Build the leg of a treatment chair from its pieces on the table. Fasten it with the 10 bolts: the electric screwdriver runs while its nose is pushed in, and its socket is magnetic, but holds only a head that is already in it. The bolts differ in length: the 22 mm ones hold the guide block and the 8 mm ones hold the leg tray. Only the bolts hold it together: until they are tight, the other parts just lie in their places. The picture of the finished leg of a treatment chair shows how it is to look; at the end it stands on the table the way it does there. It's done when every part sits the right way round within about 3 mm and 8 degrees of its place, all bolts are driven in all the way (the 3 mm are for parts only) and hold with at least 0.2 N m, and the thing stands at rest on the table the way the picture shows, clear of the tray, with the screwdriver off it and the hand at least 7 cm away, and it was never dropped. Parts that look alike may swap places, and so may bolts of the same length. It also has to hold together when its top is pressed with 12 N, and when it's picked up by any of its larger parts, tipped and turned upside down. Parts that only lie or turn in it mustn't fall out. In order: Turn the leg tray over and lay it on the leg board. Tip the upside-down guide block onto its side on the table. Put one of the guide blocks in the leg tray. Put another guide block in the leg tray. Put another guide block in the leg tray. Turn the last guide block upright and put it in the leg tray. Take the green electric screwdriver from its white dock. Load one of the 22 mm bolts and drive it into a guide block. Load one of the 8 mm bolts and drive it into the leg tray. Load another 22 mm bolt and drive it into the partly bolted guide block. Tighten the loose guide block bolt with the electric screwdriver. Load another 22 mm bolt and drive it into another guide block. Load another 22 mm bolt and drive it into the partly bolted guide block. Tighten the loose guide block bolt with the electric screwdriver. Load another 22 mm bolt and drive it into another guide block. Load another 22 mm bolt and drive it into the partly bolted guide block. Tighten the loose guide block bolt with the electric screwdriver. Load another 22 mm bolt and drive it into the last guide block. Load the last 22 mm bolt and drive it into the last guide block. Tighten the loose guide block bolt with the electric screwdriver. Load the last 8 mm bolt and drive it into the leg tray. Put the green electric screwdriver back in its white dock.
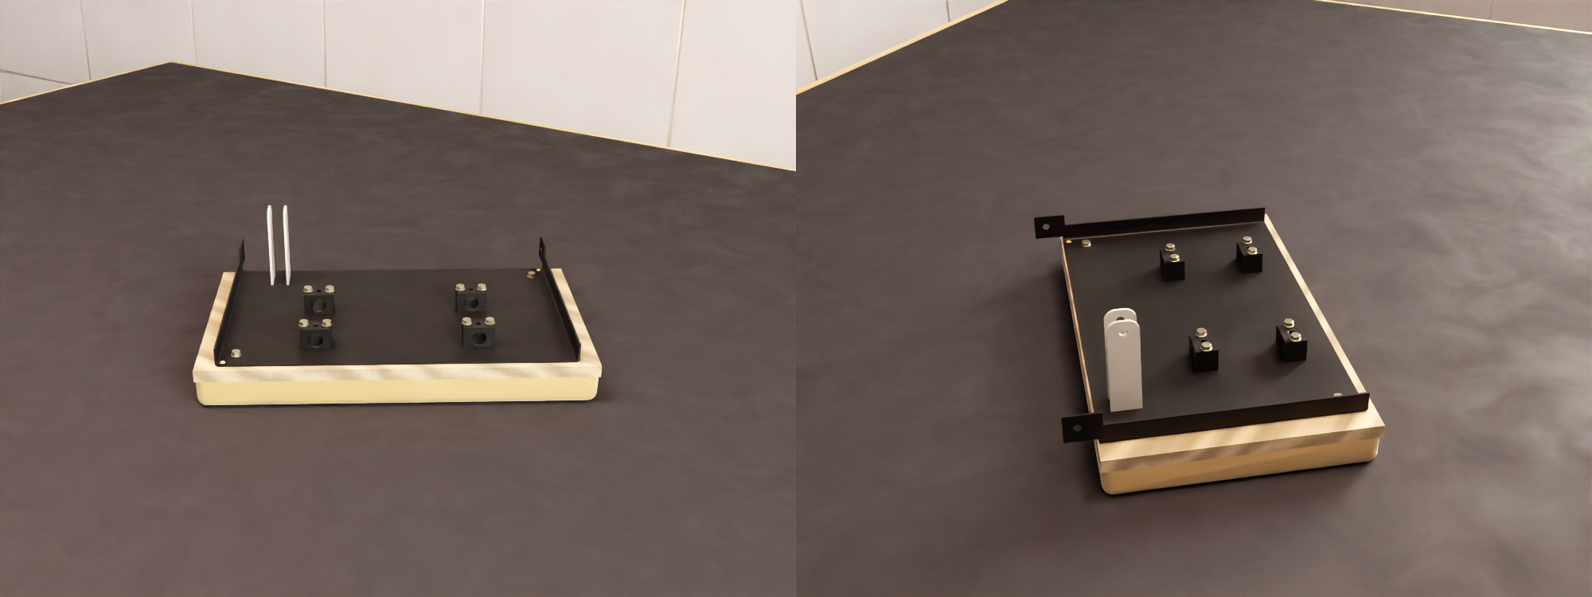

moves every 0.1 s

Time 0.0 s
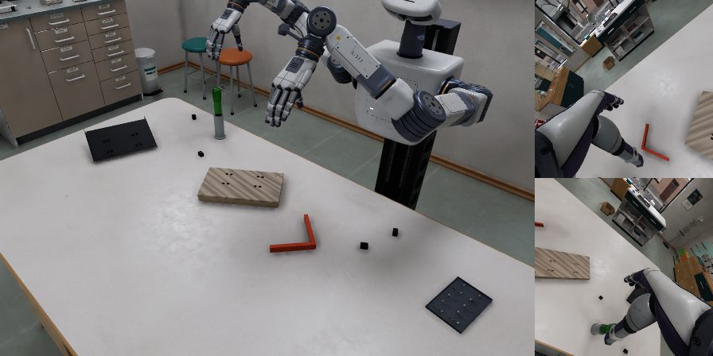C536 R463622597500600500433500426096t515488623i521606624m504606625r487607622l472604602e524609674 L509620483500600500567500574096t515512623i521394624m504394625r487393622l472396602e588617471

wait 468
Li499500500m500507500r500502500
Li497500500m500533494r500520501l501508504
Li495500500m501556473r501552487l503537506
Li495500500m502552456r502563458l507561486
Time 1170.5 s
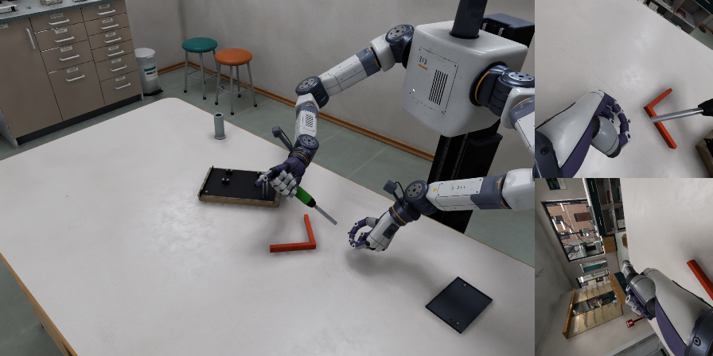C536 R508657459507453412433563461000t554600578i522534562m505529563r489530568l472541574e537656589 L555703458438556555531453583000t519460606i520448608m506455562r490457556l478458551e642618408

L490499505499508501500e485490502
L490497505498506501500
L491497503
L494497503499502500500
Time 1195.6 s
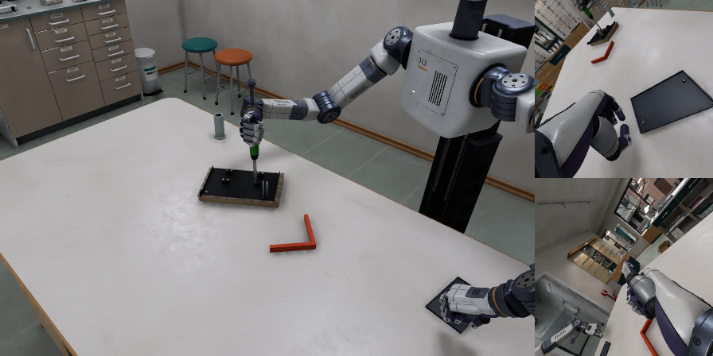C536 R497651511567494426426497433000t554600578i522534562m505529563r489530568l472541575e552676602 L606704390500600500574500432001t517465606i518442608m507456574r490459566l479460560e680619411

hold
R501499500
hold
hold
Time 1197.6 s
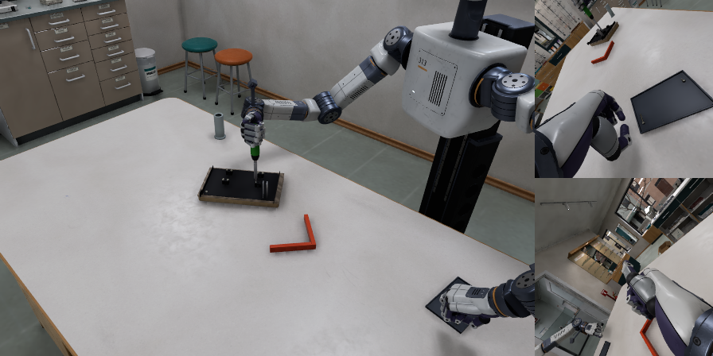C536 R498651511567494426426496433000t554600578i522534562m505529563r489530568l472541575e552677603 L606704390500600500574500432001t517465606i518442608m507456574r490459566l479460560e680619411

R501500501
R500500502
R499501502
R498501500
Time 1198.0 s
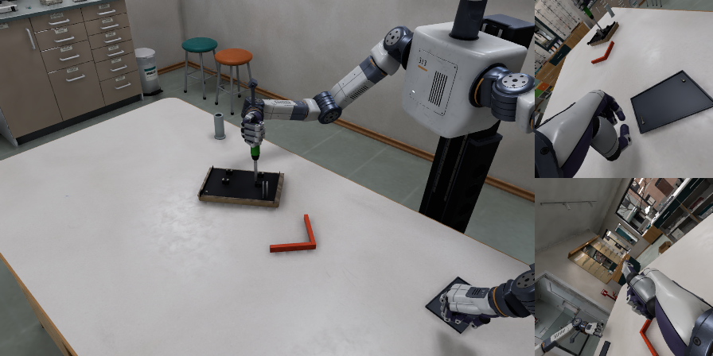C536 R498651512567494426426495433000t554600578i522534562m506529563r489530568l472541575e553677603 L606704390500600500574500432001t517465606i518442608m507456574r490459566l479460560e680619411

hold
R499500498
R500500498
R501500499
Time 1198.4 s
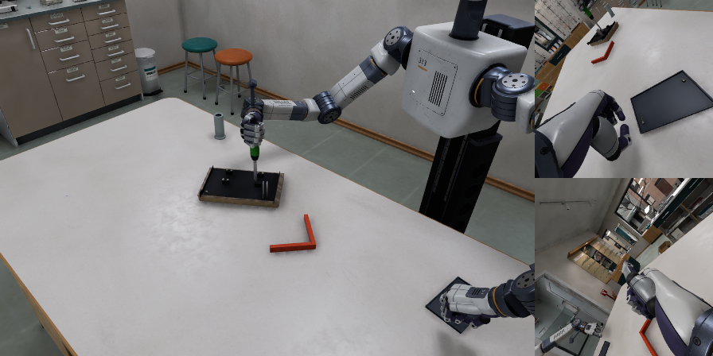C536 R497651511567494426426496433000t554600578i522534562m506529563r489530568l472541575e552677602 L606705390500600500574500432001t517465606i518442608m507456574r490459566l479460560e680619411

R502499500
R502499501
hold
R500499501
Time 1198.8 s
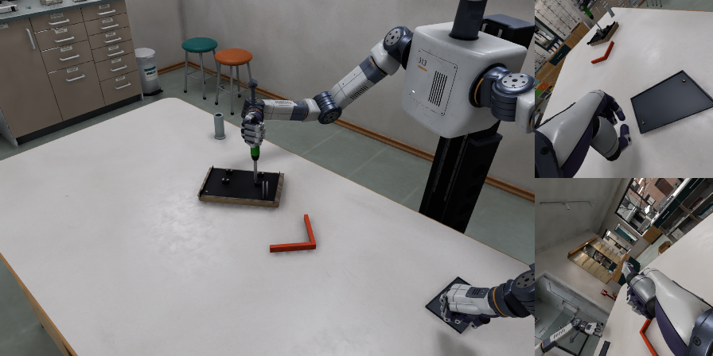C536 R498651511567494426426496433000t554600578i522534562m505529563r489530568l472541575e553677603 L606704390500600500574500432001t517465606i518442608m507456574r490459566l479460560e680619411

R499500500
hold
hold
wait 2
Re508509483
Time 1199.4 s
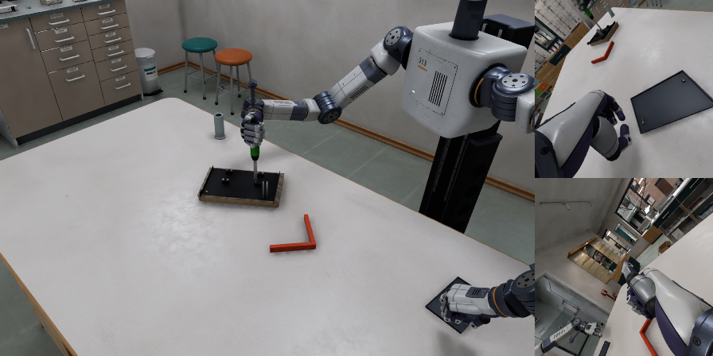C536 R498651511567494426426496433000t554600578i522534562m505529563r489530568l472541575e552677602 L606704390500600500574500432001t517465606i518442608m507456574r490459566l479460560e680619411

hold
hold
hold
hold
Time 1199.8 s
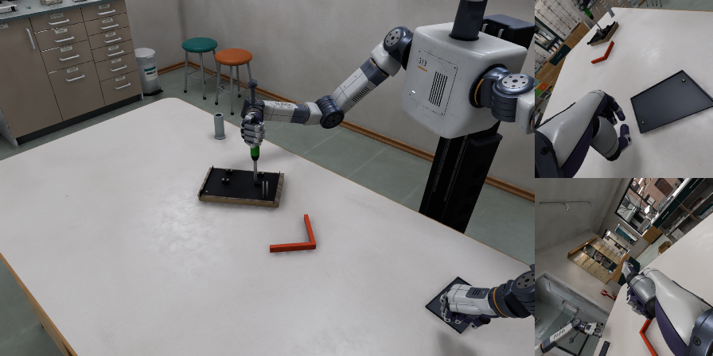C536 R498652511567494426426496433000t554600578i522534562m505529563r489530568l472541575e554679598 L606705390500600500574500432001t517465606i518442608m507456574r490459566l479460560e681619411

hold
hold
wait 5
R500501500
R500503500499500500500
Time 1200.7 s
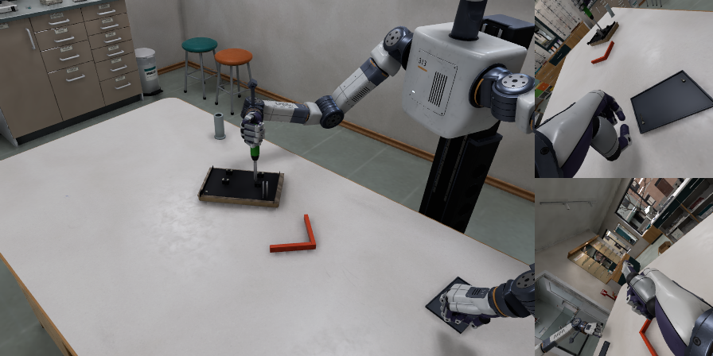C536 R498652511567494426426495433000t554600578i522534562m506529563r489530568l472541575e554679598 L606704390500600500574500432001t517465606i518442608m507456574r490459566l479460560e681619411

R500504500
R500506500499500499500
R500507500
R500508500
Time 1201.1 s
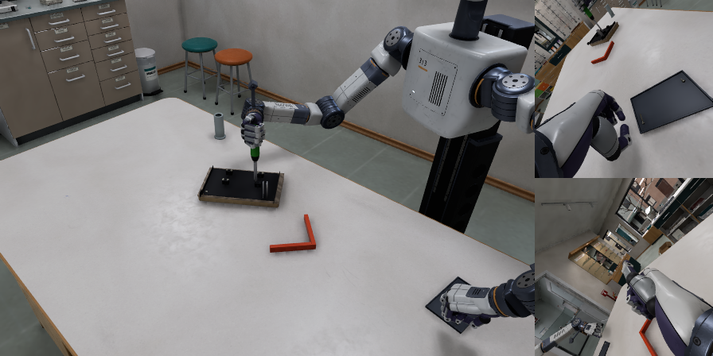C536 R498652511567494426426495433000t554600578i522535562m506529563r489530568l472541575e555679598 L606704390500600500574500432001t517465606i518442608m507456574r490459566l479460560e680619411

hold
hold
hold
hold
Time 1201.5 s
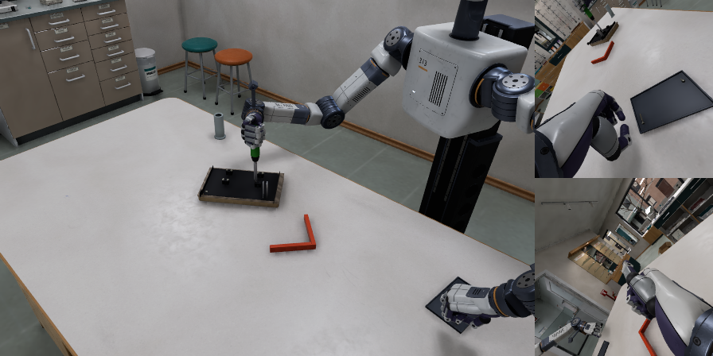C536 R498653511567494426426495433000t554600578i522534562m506529563r489530568l472541575e555679598 L606704390500600500574500432001t517465606i518442608m507456574r490459566l479460560e680619411

hold
hold
hold
R499505501
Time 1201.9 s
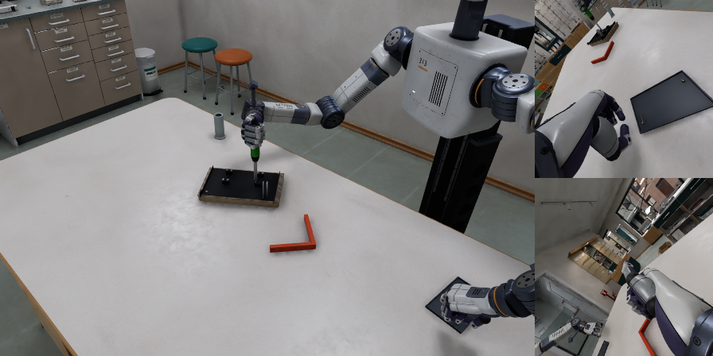C536 R498653511567494426426495433000t554600578i522534562m506529563r489530568l472541575e555679598 L606704390500600500574500432001t517465606i518442608m507456574r490459566l479460560e680619411

hold
R499505500
hold
R499505498
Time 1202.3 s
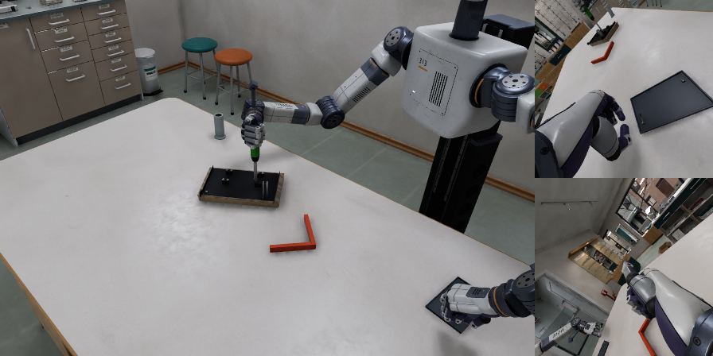C536 R498653511567494426426495433000t554600578i522534562m506529563r489530568l472541575e555679598 L606704390500600500574500432001t517465606i518442608m507456574r490459566l479460560e680619411

R499504499
hold
hold
hold
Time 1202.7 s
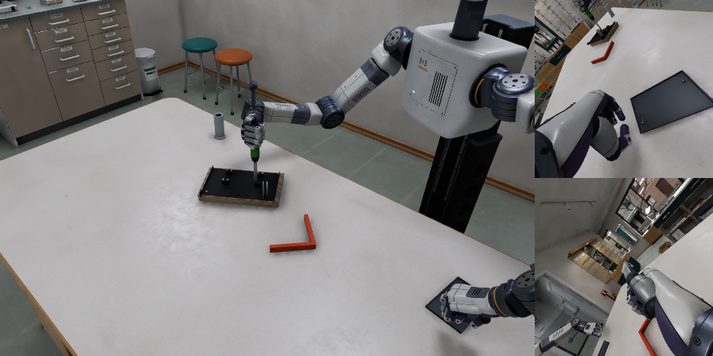C536 R498653511567494426426495433000t554600578i522534562m506529563r489530568l472541575e555679598 L606704390500600500574500432001t517465606i518442608m507456574r490459566l479460560e681619411

hold
hold
hold
hold
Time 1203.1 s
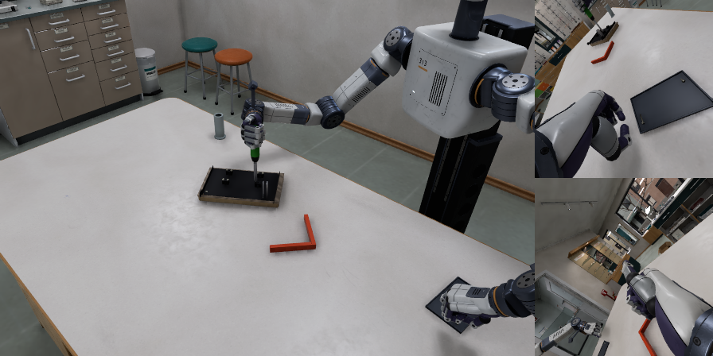C536 R498653511567494426426495433000t554600578i522534562m506529563r489530568l472541575e555679598 L606704390500600500574500432001t517465606i518442608m507456574r490459566l479460560e681619411

hold
hold
hold
hold
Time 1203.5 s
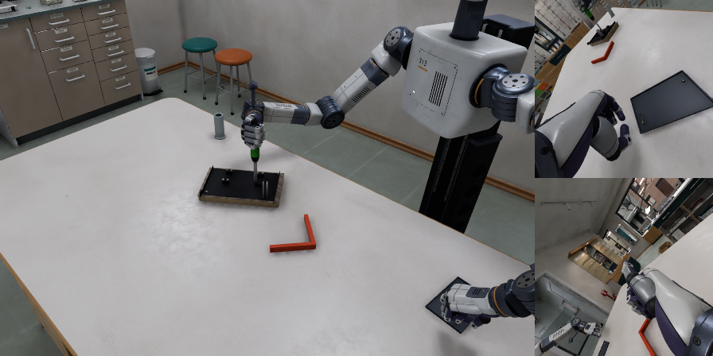C536 R498653511567494426426495433000t554600578i522534562m506529563r489530568l472541575e555679598 L606704390500600500574500432001t517465606i518442608m507456574r490459566l479460560e681619411

hold
hold
hold
hold
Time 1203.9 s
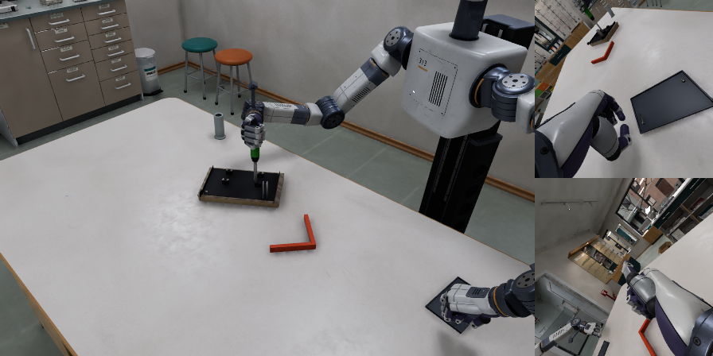C536 R498653511567494426426495433000t554600578i522534562m506529563r489530568l472541575e555679598 L606704390500600500574500432001t517465606i518442608m507456574r490459566l479460560e681619411

R500503500
R500500500500500499500
R500497500501500500500
R499496500
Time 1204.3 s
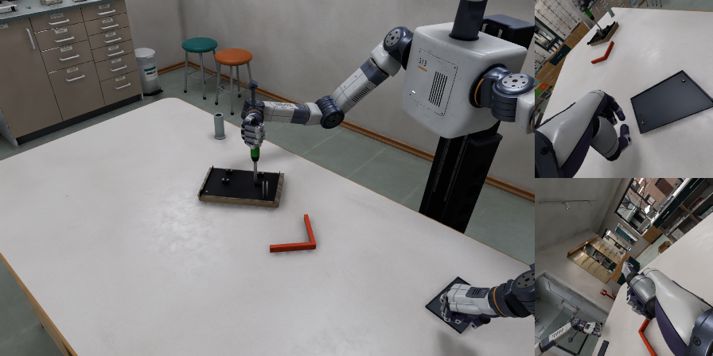C536 R498653511568495426426496433000t554600578i522534562m505529563r489530568l472541575e554679598 L606704390500600500574500432001t517465606i518442608m507456574r490459566l479460560e681619411

R499494500
R500491500
R501487500
R501483501
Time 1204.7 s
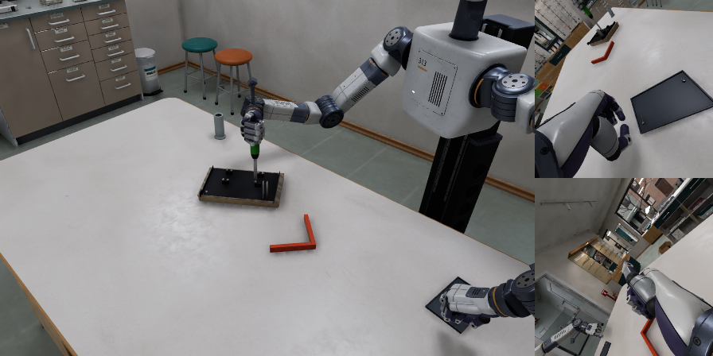C536 R498649511567494426426496433000t554600578i522534562m505529563r489530568l472541575e554679598 L606704390500600500574500432001t517465606i518442608m507456574r490459566l479460560e681619411

R500483500
R500488500
hold
hold
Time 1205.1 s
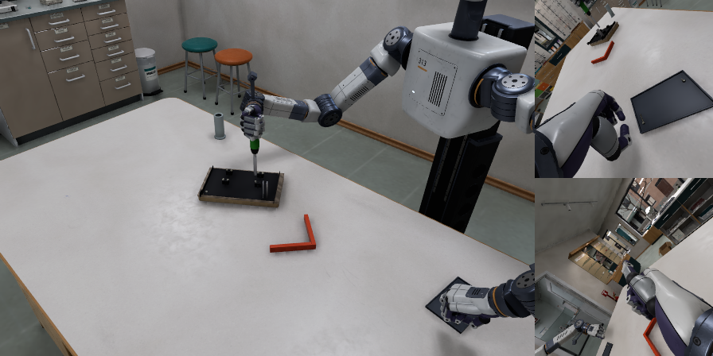C536 R498645511567494426426495433000t554600578i522534562m505529563r489530568l472541575e553677598 L606704390500600500574500432001t517465606i518442608m507456574r490459566l479460560e681619411

hold
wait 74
Lt500496500i500503500
L501503501t500495500i500505500
L502507502500499500500
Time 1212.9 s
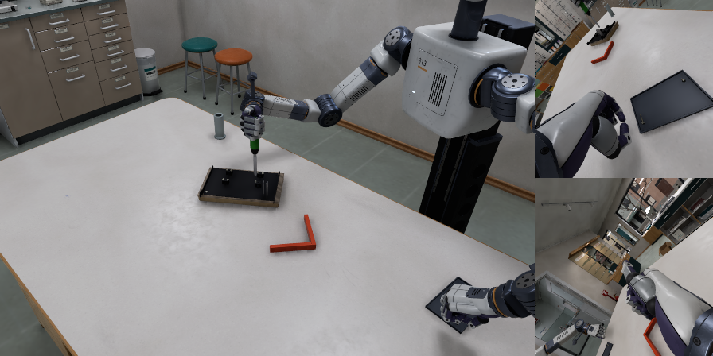C536 R498645511567494426426495433000t554600578i522534562m505529563r489530568l472541575e553677598 L606705390500600500574500432000t517461606i519445608m507456574r490459566l479460560e680619411

L504513503t500497500i500505500
L505517504t500498501i500504500
L504517503t500497500
L503514503t500500499i500502499
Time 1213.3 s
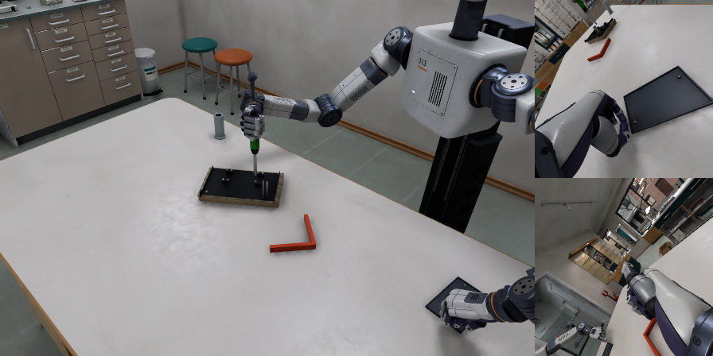C536 R498645511567494426426495433000t554600578i522534562m505529563r489530568l472541575e553677598 L608711392500600500574500433000t517460607i519448609m507456574r490459566l479460560e680620411

L501511501t501497497i501504497m500500498r500500498l500500498
L501508500t501497498i501505497m500500497r500500497e495499498
L501506500i501504498m500500497l500500497
L500504500m500500497r500500497
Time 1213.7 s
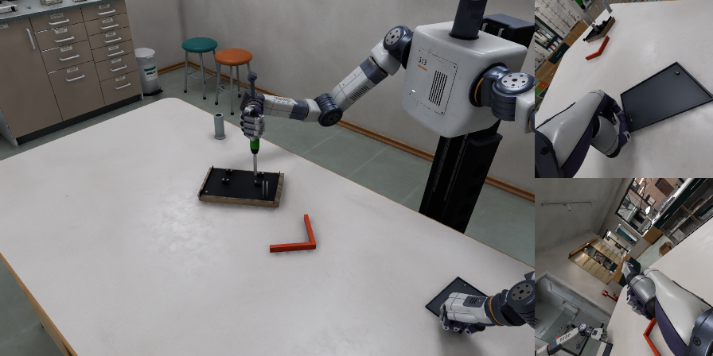C536 R498645511567494426426495433000t554600578i522534562m505529563r489530568l472541575e553677598 L608714392500600500574500433000t518460606i519449608m507456571r490459563l479460558e678620411

Lm500500497r500500497l501500498
Lm500500497l501499498
Lm500500497r500499498l500499498
Lr500499498l500499498
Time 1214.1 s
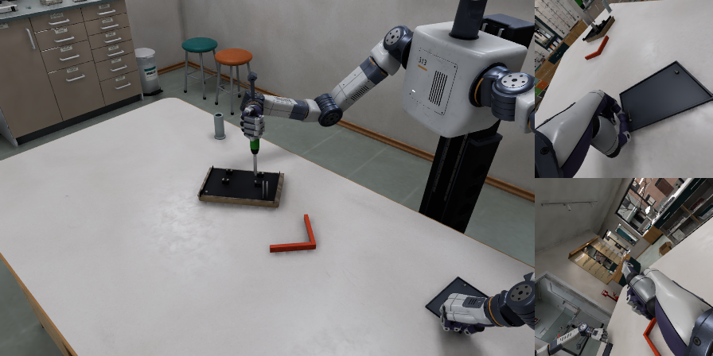C536 R498646511567494426426496433000t554600578i522534562m505529563r489530568l472541575e553677598 L608715392500600500574500433000t518460606i520449608m507456567r490459560l479459555e678620411

hold
hold
hold
L500501500
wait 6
L501499500
hold
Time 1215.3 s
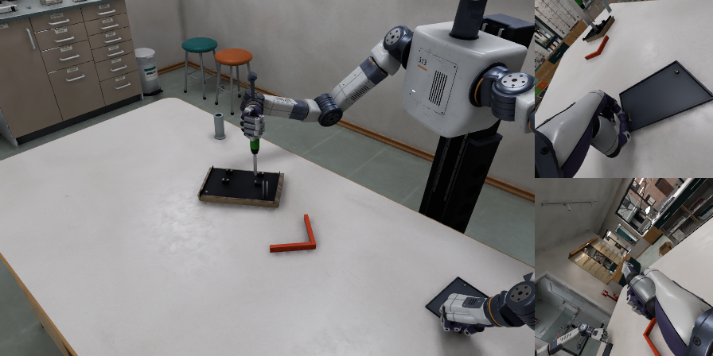C536 R498645511567494426426495433000t554600578i522534562m505529563r489530568l472541575e553677598 L608715392500600500574500433000t518460606i520449608m507456567r490459559l479459554e678621411

L502499501
L502500502500501500500
L503501503
L503502503
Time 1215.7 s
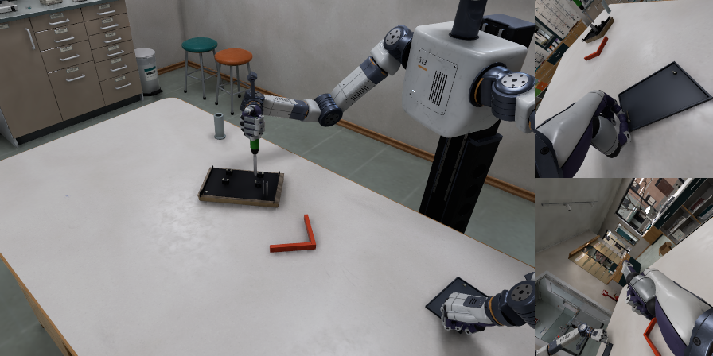C536 R498645511567494426426495433000t554600578i522534562m505529563r489530568l472541575e553677598 L609715393500600500574500432000t518460606i520449608m507456567r490459559l479459554e678620411

L503502503
L503501503
L503500504
L504500504
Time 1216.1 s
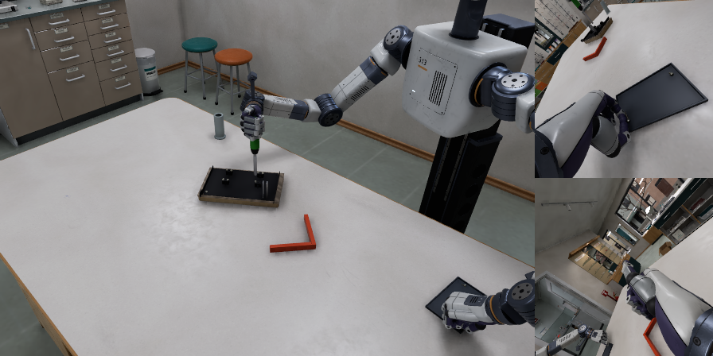C536 R498646511567494426426495433000t554600578i522534562m505529563r489530568l472541575e553677598 L610715394500600500574500432000t518460606i520449608m507456567r490459559l479459554e679620411

L503500503
L503500503
L503500503
L503500503
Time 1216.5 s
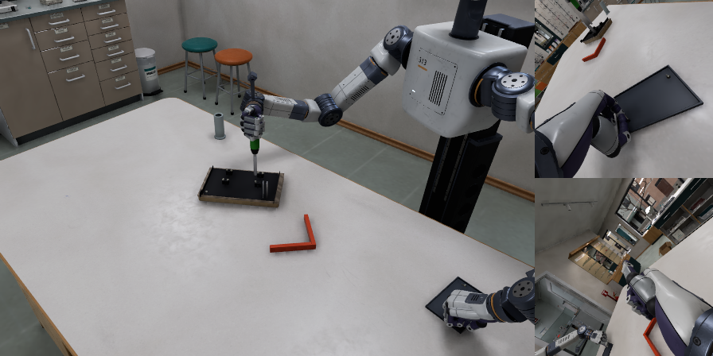C536 R498646511567494426426495433000t554600578i522534562m505529563r489530568l472541575e553677598 L611715395500600500574500432000t518460606i520449608m507456567r490459559l479459554e681619411

L503500503
L503500504
L503500503
L503500503
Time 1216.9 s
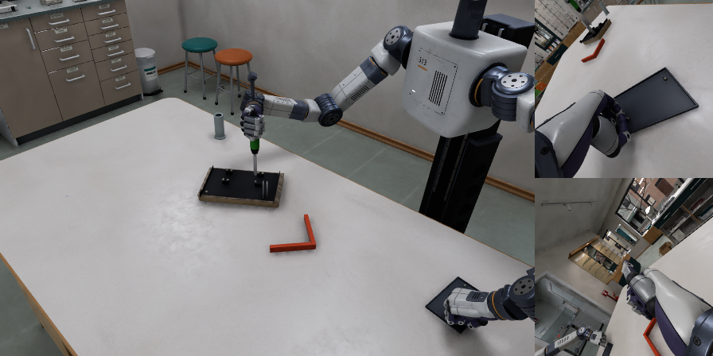C536 R498645511567494426426495433000t554600578i522534562m505529563r489530568l472541575e553677598 L612716396500600500574500432000t518460606i520449608m507456567r490459559l479459554e682619412

hold
hold
hold
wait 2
L500499500t501492496i501507495
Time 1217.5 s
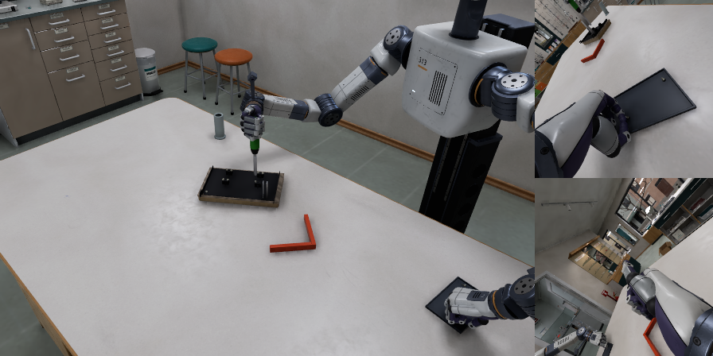C536 R498645511567494426426495433000t554600578i522534562m505529563r489530568l472541575e553677598 L612716397500600500574500432000t518460606i520449608m507456567r490459559l479459554e682619412

L500497499t502485490i503514489
L499493499t504477483i505521482m500500499
L498489499t504476482i505521482m500499498r499499498l500500498
L496485499m500499498
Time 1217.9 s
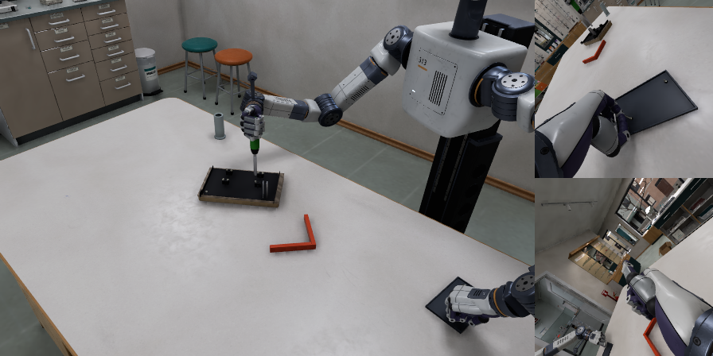C536 R498645511567494426426495433000t554600578i522534562m505529563r489530568l472541575e553677598 L612713396500600500574500432000t517458606i519449607m507456565r490458558l479459553e683618412

L495481499m500499498r500499498l500499498
L494481499t504479483i505520483
L494484500t502489492i502509492m500500502r500500502l500500502
L495489501500499500500t500507499i499491499m499501507r500501504l501502505
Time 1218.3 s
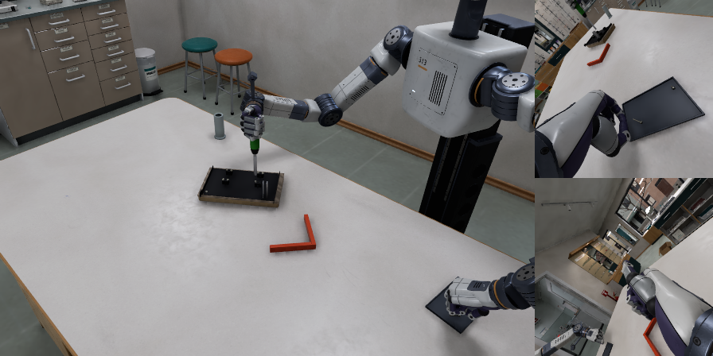C536 R498645511567494426426495433000t554600578i522534562m505529563r489530568l472541575e553677598 L610706396500600500574500432000t517458606i519449607m507455564r490458557l478458552e685617413

Lt500516500i498482500m499501509r500502508l501503505
L500498500t499517502i497482502l500502505
Lt499513503m500501504r500501505l500501504
Lt500505500m500500502l500500502
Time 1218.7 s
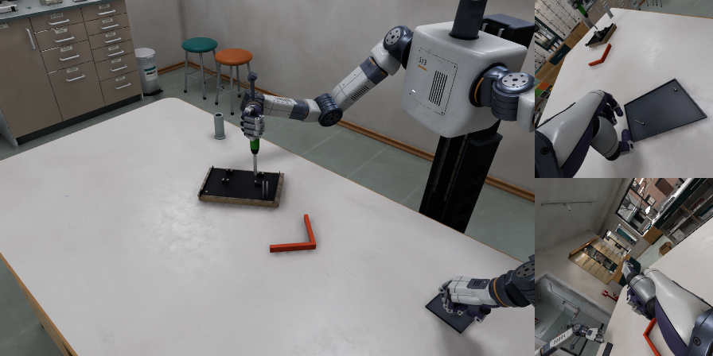C536 R498645511567494426426495433000t554600578i522534562m505529563r489530568l472541575e553677598 L609705396500600500574500433016t517475607i517431608m506457573r490460566l479461559e685617413

Ll500500501
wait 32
L500500500500501500500t500497501i501504500
L500498501501505499500t500491500i501508499
L499496501501510497500t500492498i501509497m500500498r500500498l501499499
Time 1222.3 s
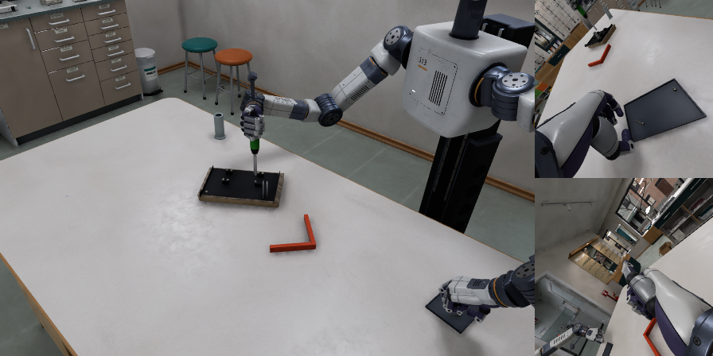C536 R498645511567494426426495433000t554600578i522534562m505529563r489530568l472541575e553677598 L609705397500600500573500431013t517472606i517433608m506456574r490460566l478461559e685617413

L498494502502518495500t502484493i503515492m500500497r500500497l501499498
L497492504503525493500t503478488i505520487m500500497r500500497l501499497
L497491505503529492500i504517490m500500497r500500497
L497490505503530492500t502486494i502512496m500500497r500500497l500500498
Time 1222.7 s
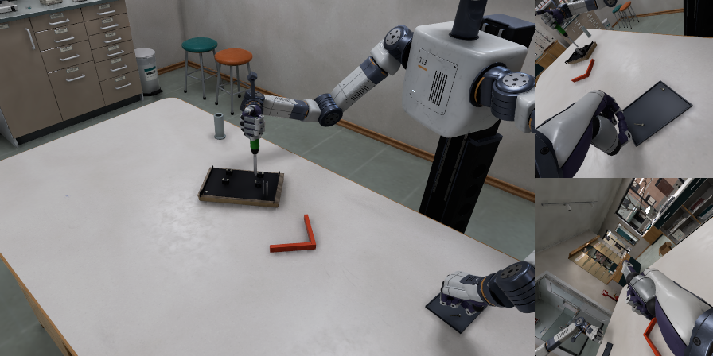C536 R498645511567494426426495433000t554600578i522534562m505529563r489530568l472541575e553677598 L609702398509600502549498413000t519458601i520446602m506456571r490460563l479460557e676620410

L497490505503531492500m500500497r500500497l500500498
L497490505504531491500t501488493m500500497r500500497l500500498
L497494505503528492500t499507503i499495504m500500506r500499504l500501504
L498499505503524493500i499495503e471503497
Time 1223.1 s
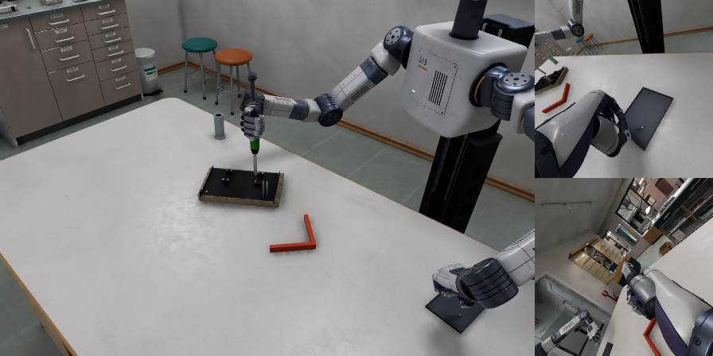C536 R498646511567494426426495433000t554600578i522534562m505529563r489530568l472541575e553677598 L608698400520598501511499401000t518458604i519447605m506457568r490460561l479461555e664623408

L499508503502516495500m500500506
L500517501501509497500t500504501r500500502
L500521500
L501519500
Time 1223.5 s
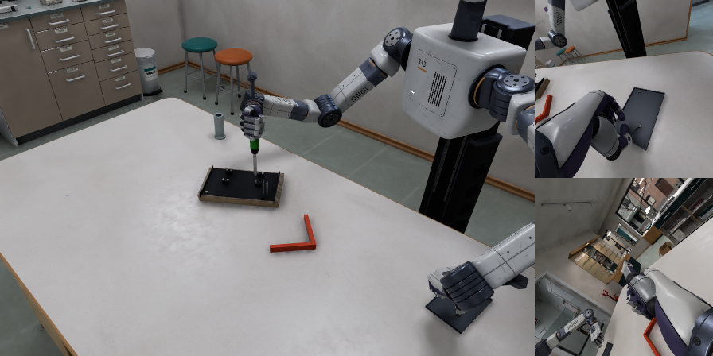C536 R498645511567494426426495433000t554600578i522534562m505529563r489530568l472541575e552678598 L608704400524597499495500400000t518464606i519442608m506457574r490459565l479461559e656625408

L500511500
hold
hold
hold
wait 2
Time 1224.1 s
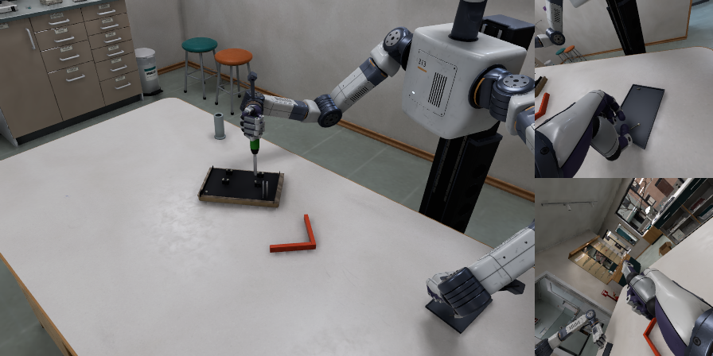C536 R498645511567494426426495433000t554600578i522534562m505529563r489530568l472541575e552678598 L608706400524597499495500400001t518465606i519442608m506457574r490459566l479461559e655626408

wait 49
L501502500
L502506500
L504511500500499500500
L506515500500498500500
